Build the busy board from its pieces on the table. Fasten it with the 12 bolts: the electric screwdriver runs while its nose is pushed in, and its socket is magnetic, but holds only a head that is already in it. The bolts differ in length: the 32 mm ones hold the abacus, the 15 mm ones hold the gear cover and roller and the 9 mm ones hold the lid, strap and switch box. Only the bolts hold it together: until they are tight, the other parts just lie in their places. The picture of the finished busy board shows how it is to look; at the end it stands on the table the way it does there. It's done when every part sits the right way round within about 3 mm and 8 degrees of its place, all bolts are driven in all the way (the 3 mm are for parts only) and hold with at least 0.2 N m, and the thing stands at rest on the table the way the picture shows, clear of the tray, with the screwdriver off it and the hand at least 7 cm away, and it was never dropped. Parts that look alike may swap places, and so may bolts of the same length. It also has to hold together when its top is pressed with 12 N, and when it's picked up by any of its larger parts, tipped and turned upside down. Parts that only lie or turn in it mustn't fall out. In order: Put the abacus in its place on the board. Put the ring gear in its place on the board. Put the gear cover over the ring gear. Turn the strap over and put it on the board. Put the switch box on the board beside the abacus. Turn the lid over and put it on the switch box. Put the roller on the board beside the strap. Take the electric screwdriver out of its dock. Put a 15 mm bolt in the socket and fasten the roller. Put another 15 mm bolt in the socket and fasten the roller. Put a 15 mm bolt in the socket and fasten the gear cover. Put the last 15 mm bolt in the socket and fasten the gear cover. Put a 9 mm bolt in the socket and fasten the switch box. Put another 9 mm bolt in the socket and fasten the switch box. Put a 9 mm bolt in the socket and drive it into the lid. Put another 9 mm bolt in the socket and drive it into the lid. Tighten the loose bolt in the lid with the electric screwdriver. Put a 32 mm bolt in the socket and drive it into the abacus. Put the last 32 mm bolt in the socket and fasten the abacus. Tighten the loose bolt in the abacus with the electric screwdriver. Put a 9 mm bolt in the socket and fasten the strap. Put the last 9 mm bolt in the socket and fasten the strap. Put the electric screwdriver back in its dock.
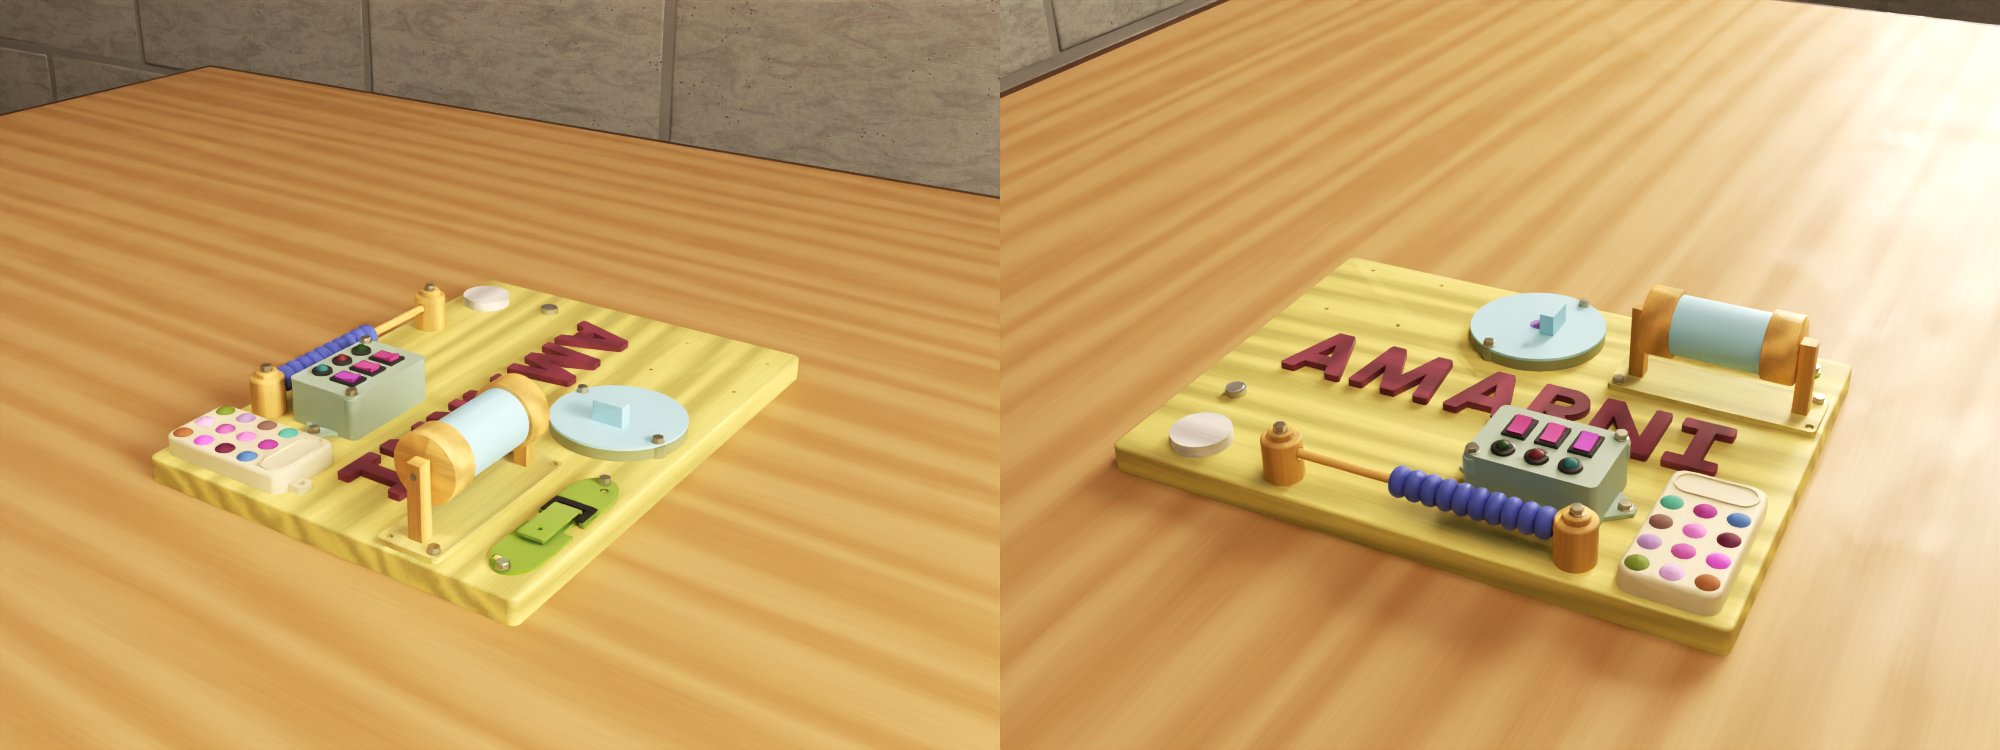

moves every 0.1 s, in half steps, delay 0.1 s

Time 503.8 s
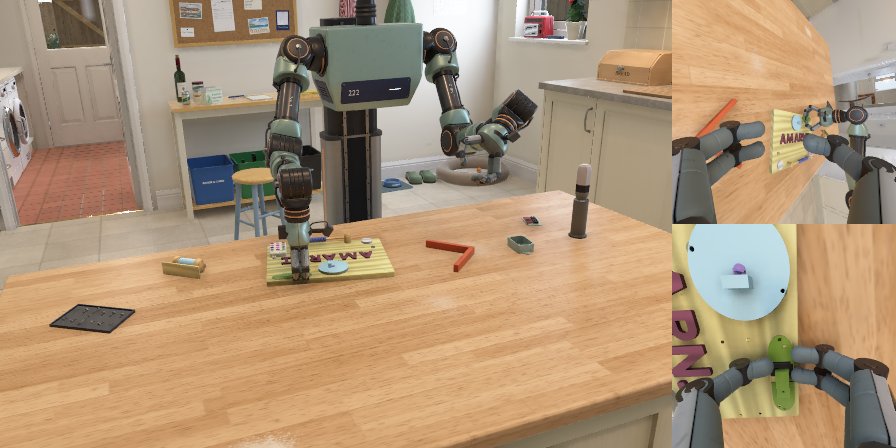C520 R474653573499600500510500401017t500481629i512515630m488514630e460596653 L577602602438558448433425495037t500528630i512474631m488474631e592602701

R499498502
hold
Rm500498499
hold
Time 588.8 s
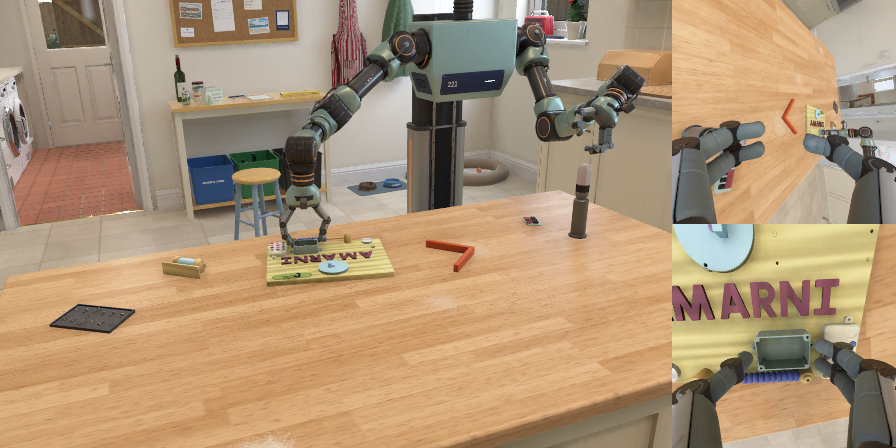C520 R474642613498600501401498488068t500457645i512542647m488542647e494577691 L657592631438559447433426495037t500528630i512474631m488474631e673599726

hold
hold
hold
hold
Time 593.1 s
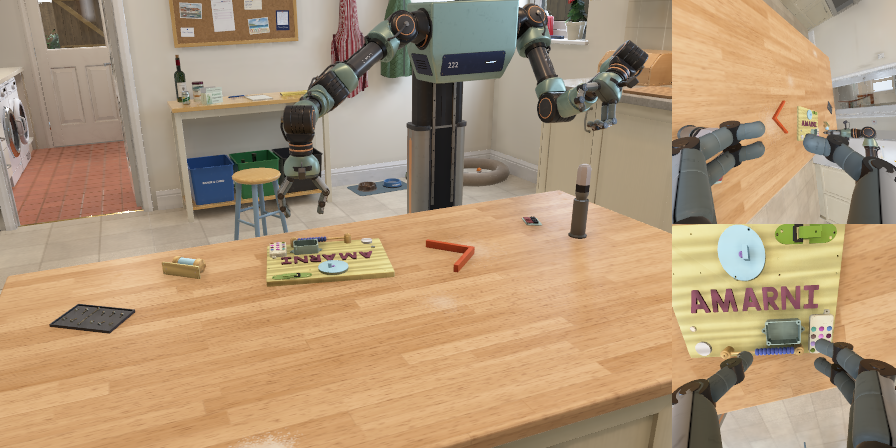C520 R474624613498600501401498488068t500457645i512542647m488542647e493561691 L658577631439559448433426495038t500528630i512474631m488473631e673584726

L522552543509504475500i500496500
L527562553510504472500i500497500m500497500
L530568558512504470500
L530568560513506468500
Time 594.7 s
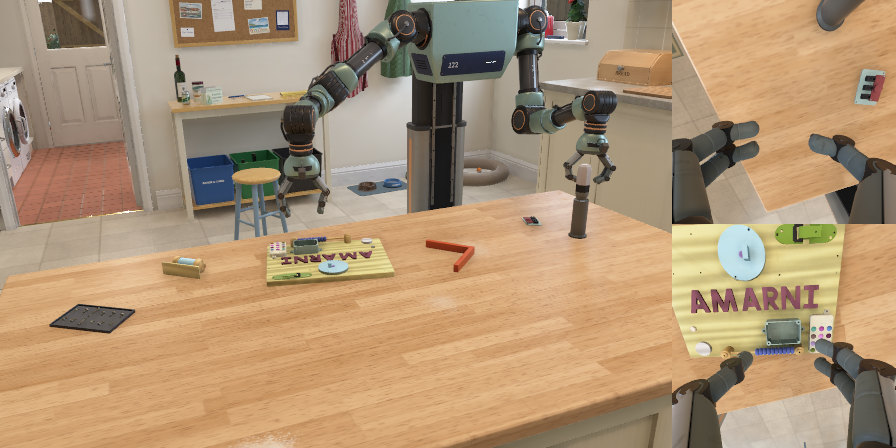C520 R474624613498600501401498488068t500457645i512542647m488542647e493561691 L682634676495600495400495502048t500533629i512468631m488468631e660598750

L508508510
L503500505501500498500
hold
hold
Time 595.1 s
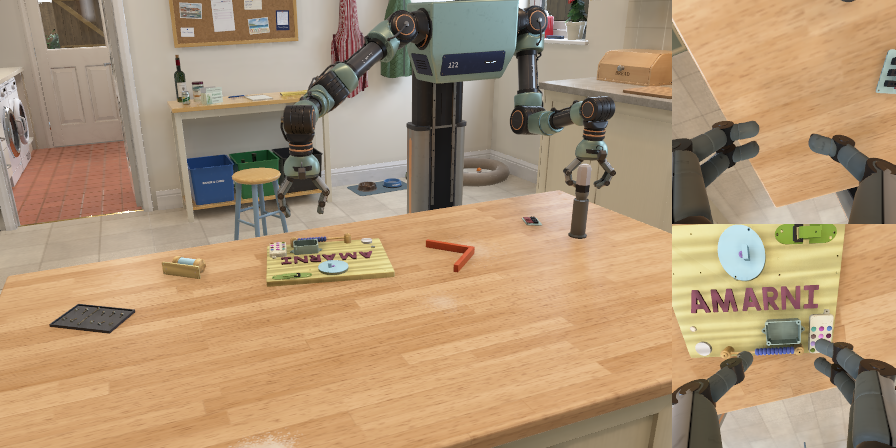C520 R474624613498600501401498488068t500457645i512542647m488542647e493561691 L683638679499600500400499504048t500533629i512468631m488468631e659598751

hold
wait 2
B500499500
B500491500
B500478500
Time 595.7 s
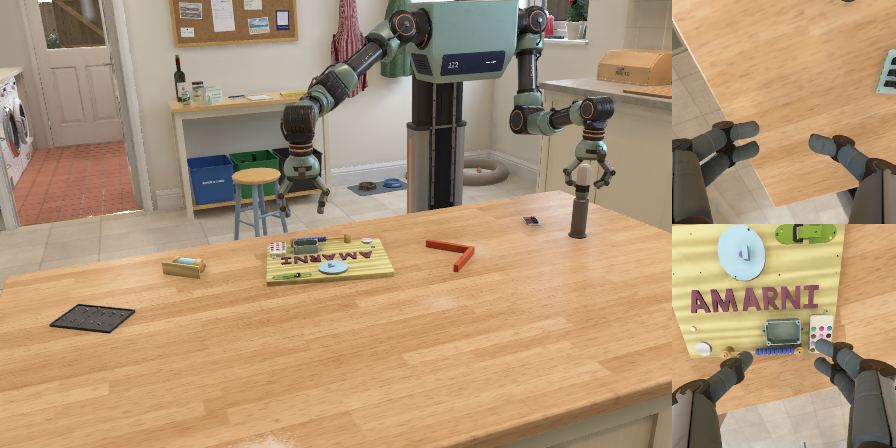C520 R474624613498600501401498488068t500457645i512542647m488542647e493561691 L683638679499600500400499504048t500533629i512468631m488468631e659598751

B500463500
B500451500
B500443499
B501440499
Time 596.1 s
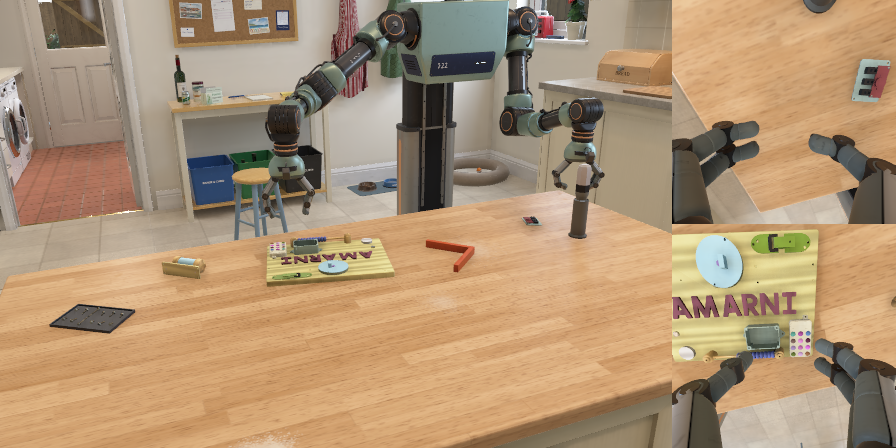C520 R461623609497600501401498488068t500457645i512542647m488542647e479561686 L670638675499600500400499504048t500533629i512468631m488468631e645598746

B501441500
B500448500
B500456500
B500468500
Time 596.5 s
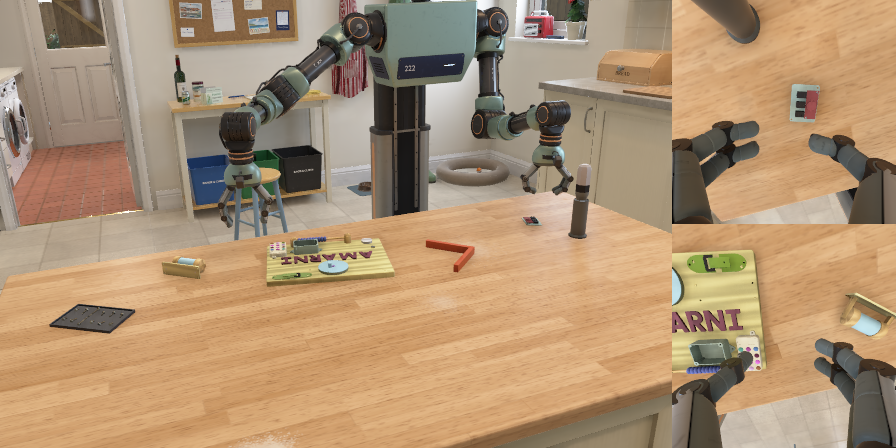C520 R436625600498600501401499488068t500457645i512542647m488542647e455561678 L645638665499600500400499504048t500533629i512468631m488468631e622598737

B500484500
hold
hold
hold
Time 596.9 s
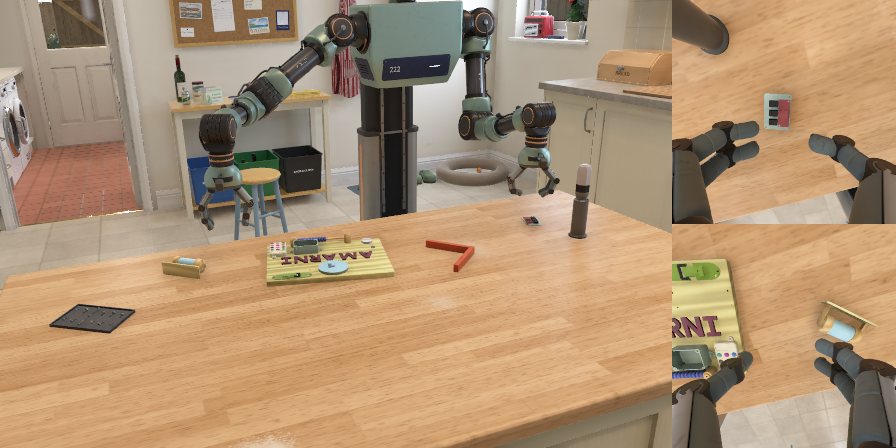C520 R428625597498600501401499488068t500457645i512542647m488542647e447561675 L637638662499600500400499504048t500533629i512468631m488468631e614598735

hold
hold
hold
hold
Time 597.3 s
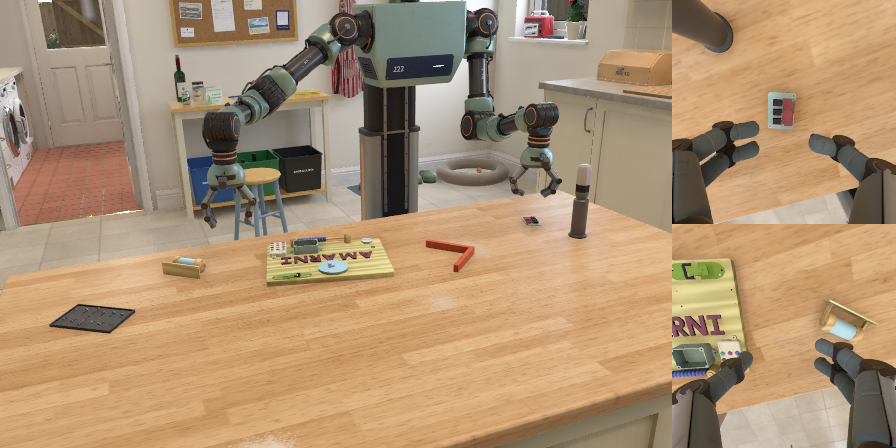C520 R428624597498600501401498488068t500457645i512542647m488542647e447561675 L638638663499600500400499504048t500533629i512468631m488468631e613598735

hold
hold
hold
hold
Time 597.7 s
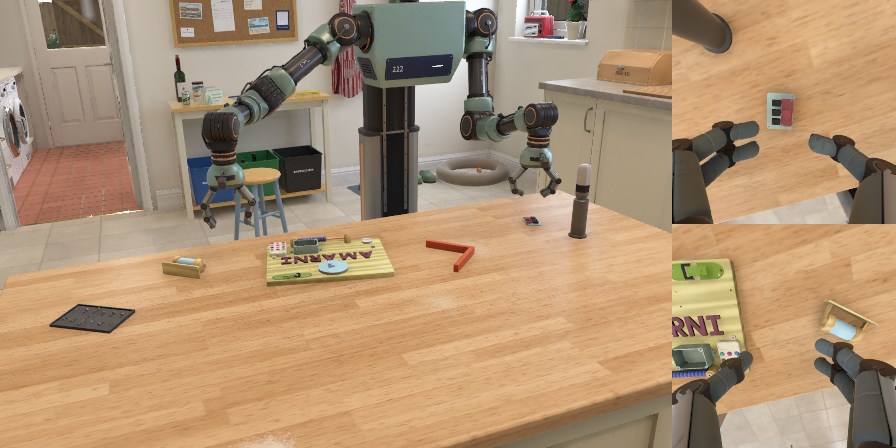C520 R429624597498600501401498488068t500457645i512542647m488542647e447561675 L638638663499600500400499504048t500533629i512468631m488468631e613598735

hold
hold
L501500502
L503510503
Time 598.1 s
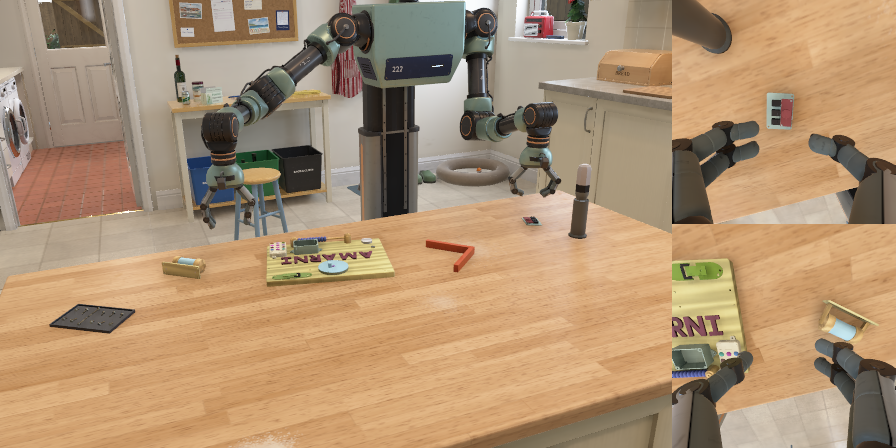C520 R428624597498600501401498488068t500457645i512542647m488542647e447561675 L638638663499600500400499504048t500533629i512468631m488468631e613598734

L503522503
L503532503
L503536503
L503532503
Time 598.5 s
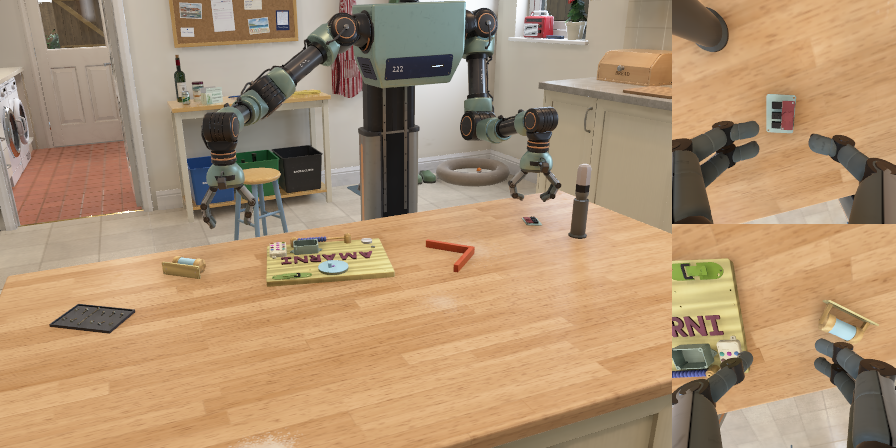C520 R428624597498600501401498488068t500457645i512542647m488542647e447561675 L638642663499600500400499504048t500533629i512468631m488468631e614599735

L503522503
L501510502
hold
hold
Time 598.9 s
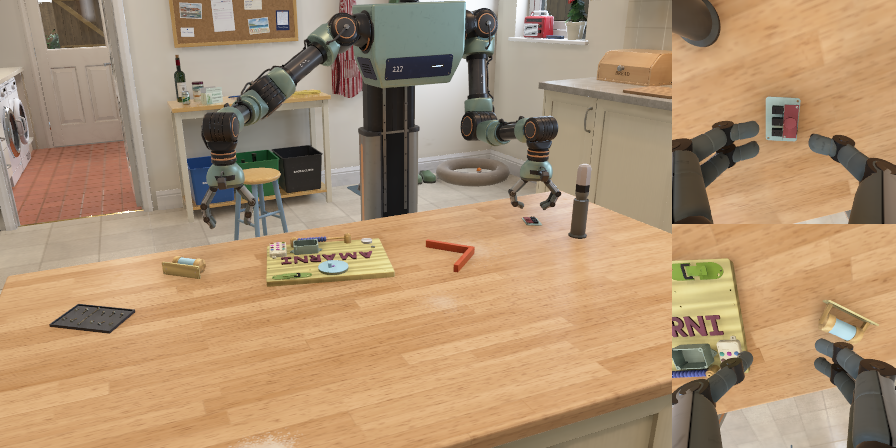C520 R428624597498600501401498488068t500457645i512542647m488542647e447561675 L638647663499600500400499504048t500533629i512468631m488468631e614599737

L502498501
hold
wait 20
L501500502
L501510502
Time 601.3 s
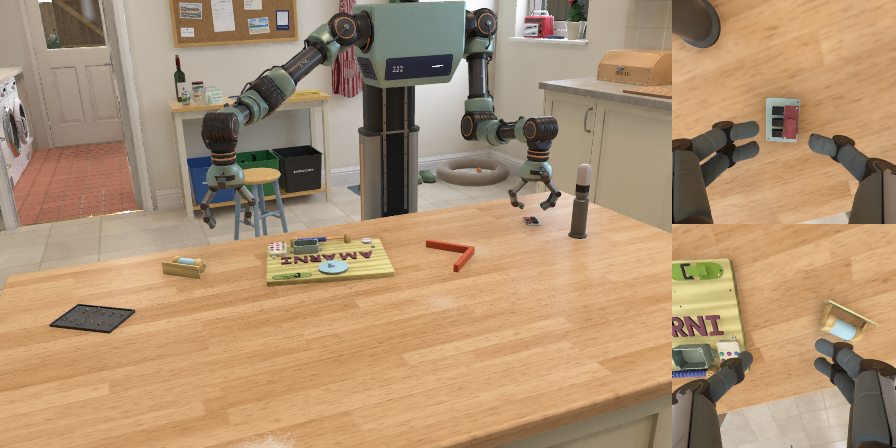C520 R428624597498600501401498488068t500457645i512542647m488542647e447561675 L638647663499600500400499504048t500533629i512468631m488468631e614599736

L501524502
L501534502
L501538502
L501532502500500500500
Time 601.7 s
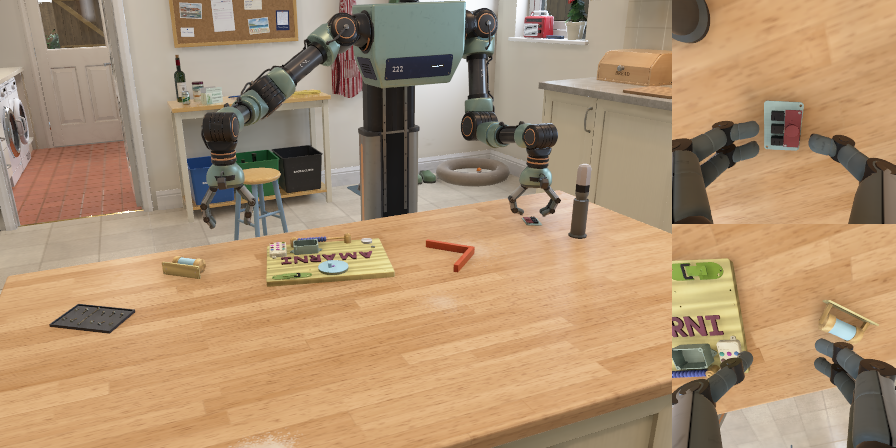C520 R428624597498600501401498488068t500457645i512542647m488542647e447561675 L639653663499600500400499504048t500533629i512468631m488468631e615599737

L501522502
L501510502
hold
hold
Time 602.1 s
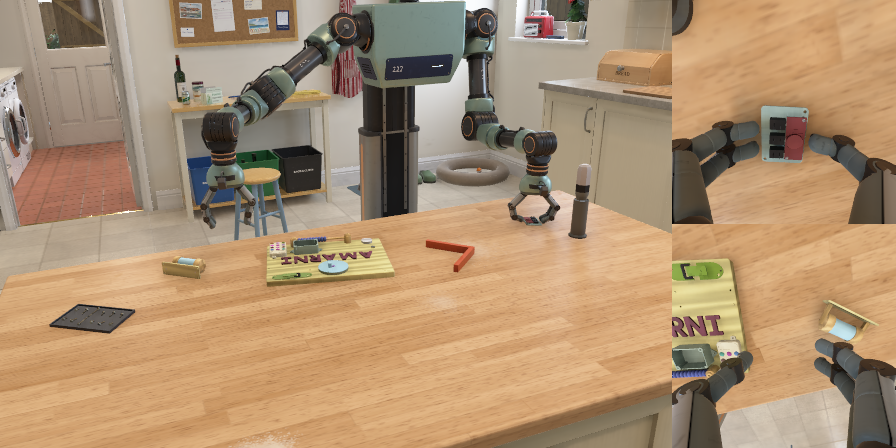C520 R428624597498600501401498488068t500457645i512542647m488542647e447561675 L639658663499600500400499504048t500533629i512468631m488468631e615599737

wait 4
L501500502
L501502502
L501504502
L502504501
L500504500
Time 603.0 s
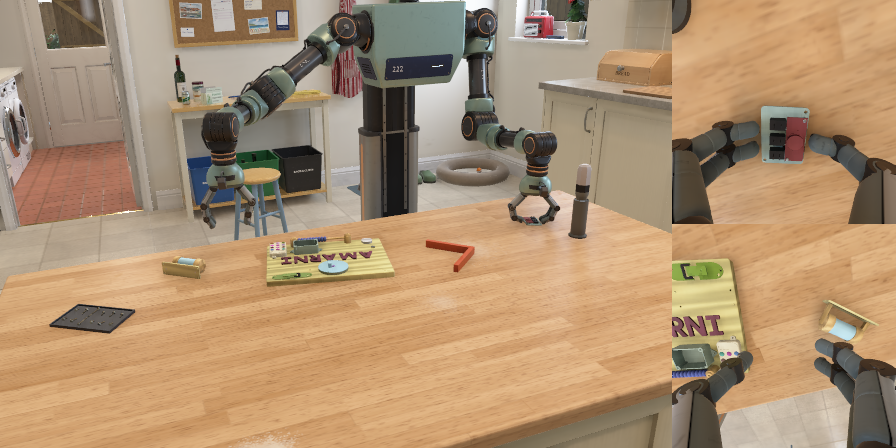C520 R428624597498600501401498488068t500457645i512542647m488542647e447561675 L639658663499600500400499504048t500533629i512468631m488468631e615599737

L501498502
hold
hold
hold
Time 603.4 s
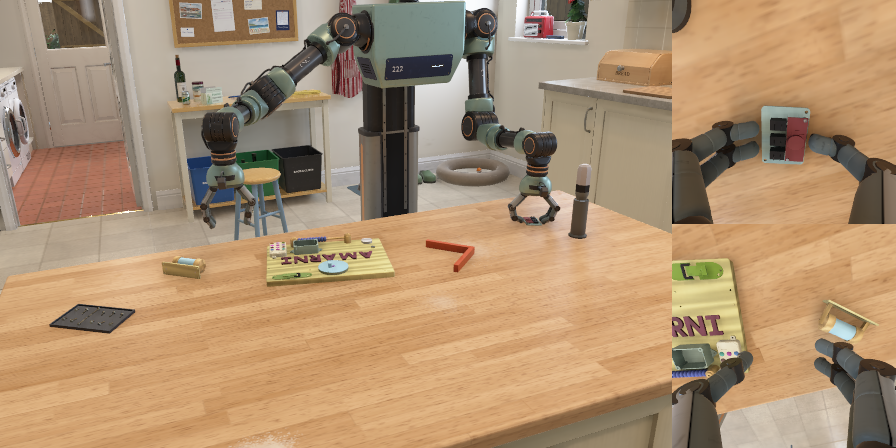C520 R428624597498600501401498488068t500457645i512542647m488542647e447561675 L639659663499600500400499504048t500533629i512468631m488468631e615599737

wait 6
L499496502t500498500i500503500m500503500
L499494502t500496500i500505500m500505500
Li500505500
L501498502t500494500i500505500m500505500
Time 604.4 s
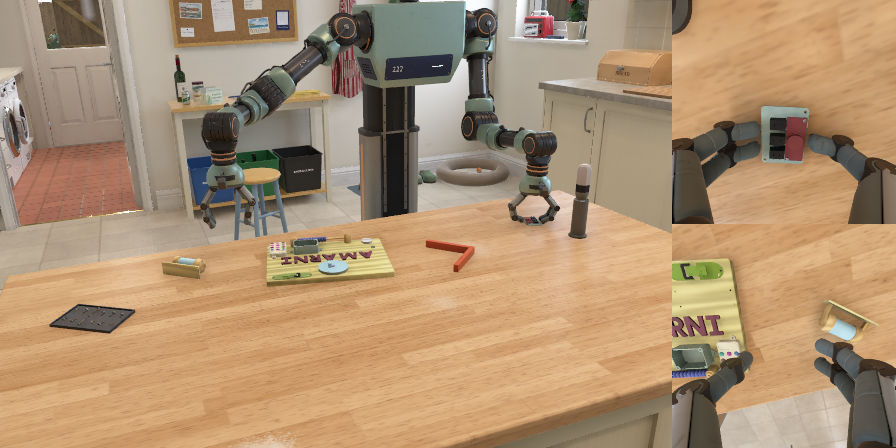C520 R428624597498600501401498488068t500457645i512542647m488542647e447561675 L639658663499600500400499504044t500531630i512470631m488470631e615599737

Lt500499500i500501500m500501500
Lt500498499i500501499m500502499
Lt500497499i500502499m500502499
Lt500497499
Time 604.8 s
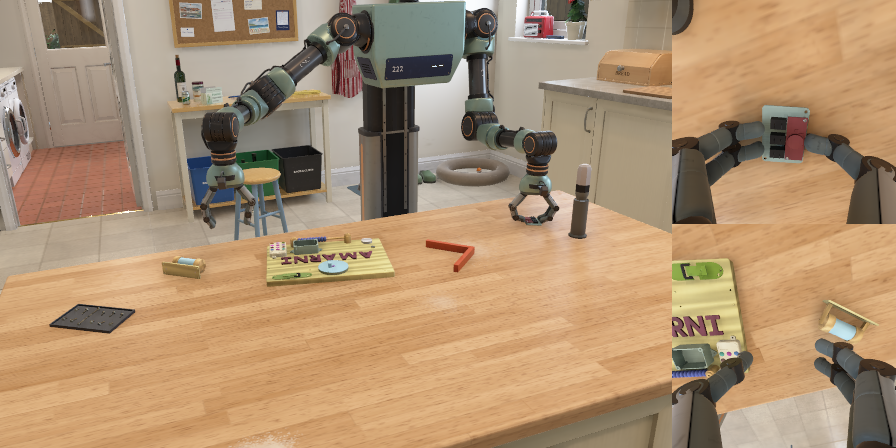C520 R428624597498600501401498488068t500457645i512542647m488542647e447561675 L639658663499600500400499504038t500528630i512473631m488473631e615599737

Lt500496498i500503499m500503499
Lt500495498i500504499m500504499
hold
Lt500494498
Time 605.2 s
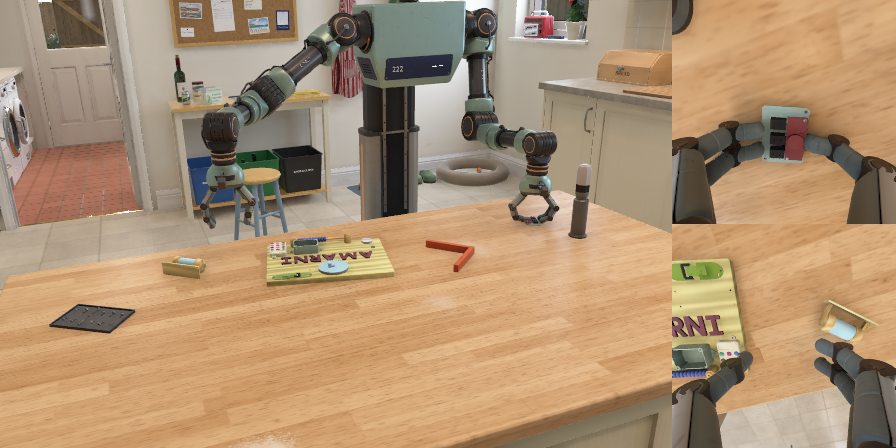C520 R428624597498600501401498488068t500457645i512542647m488542647e447561675 L639658663499600500400499504038t500528629i512473630m488473630e615599737

Lt500496499i500503499m500503499
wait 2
L501490502
L501480502
L500474500
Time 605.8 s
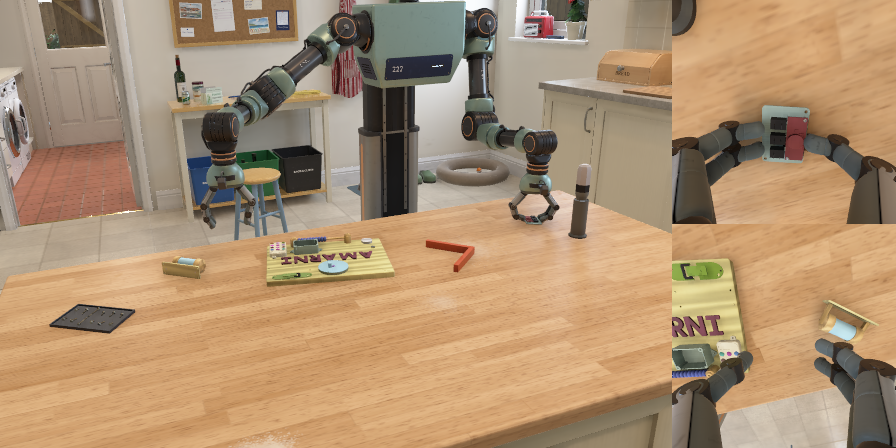C520 R428624597498600501401498488068t500457645i512542647m488542647e447561675 L639657663499600500400499504038t500528630i512473630m488473630e615599737

L500474500
L499482502
hold
hold
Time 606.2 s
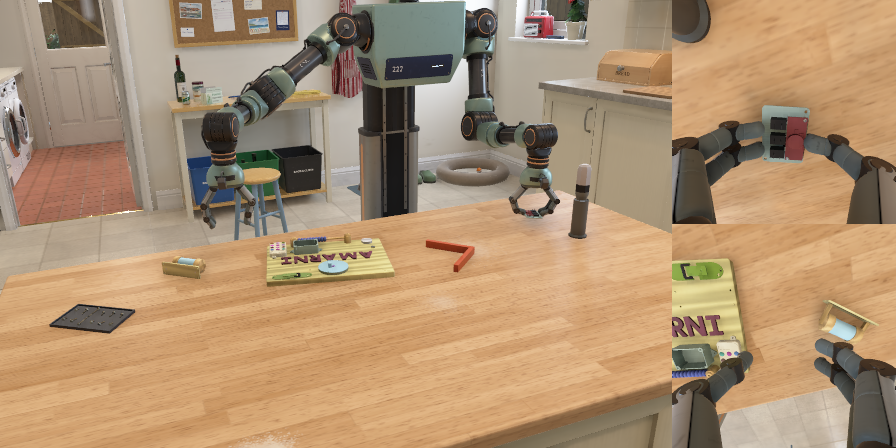C520 R428624597498600501401498488068t500457645i512542647m488542647e447561675 L639652663499600500400499504038t500528630i512473630m488473630e615599737

L501500502
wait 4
R501494502 L501496502
R501492502 L501492502
R501490502
R501494504
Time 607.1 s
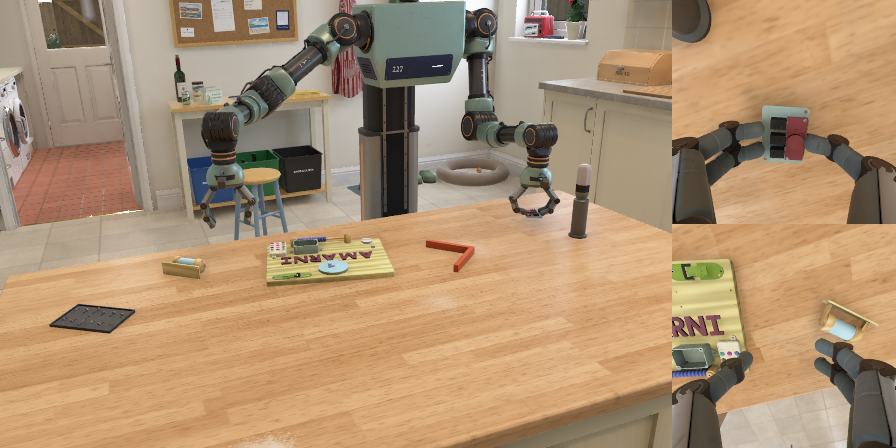C520 R428624597498600501401498488068t500457645i512542647m488542647e447560675 L639652663499600500400499504038t500528630i512473630m488473630e615599737

hold
hold
hold
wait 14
R514496508501500496500 L495488503495502503500
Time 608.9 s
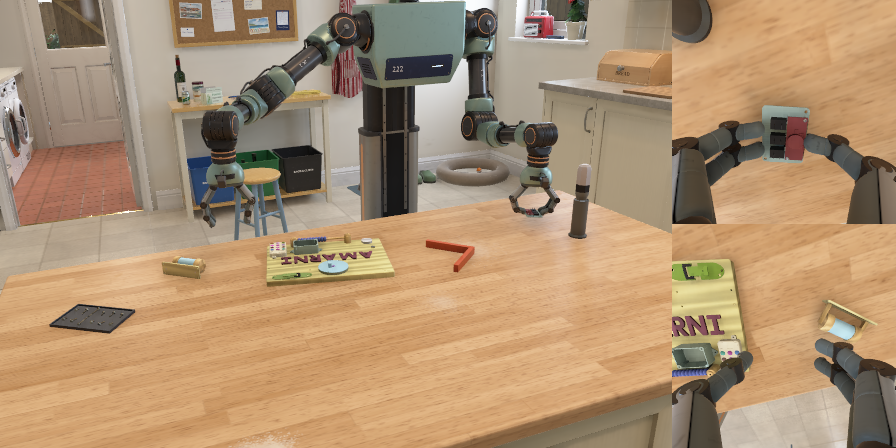C520 R428623597498600501401498488068t500457645i512542647m488542647e447560675 L639652663499600500400499504038t500528630i512473630m488473630e615599737

R531494515503498490500i500501500m500501500 L489476503490506506500
R550490524502498484500 L482472504487510511500
R568488533504498478500 L476474504482514514500
R581488536507498473500 L474476503480516513500
